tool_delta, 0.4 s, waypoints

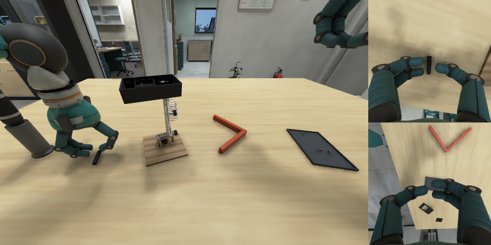R 255 15 229, 2 100 -1, 1 1 100, 6, tips 0 -12 129, 12 11 131, -12 11 131. L -236 254 226, 0 100 0, 97 0 24, 19, tips 0 19 129, 12 -18 131, -12 -18 131. Base. Head 0 35. Camera 272, 0 57 82, 100 0 0

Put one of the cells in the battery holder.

R500500500500500500501i500500500m500500500 L488501514500500500500t500499500i500501500m500501500 B500500500
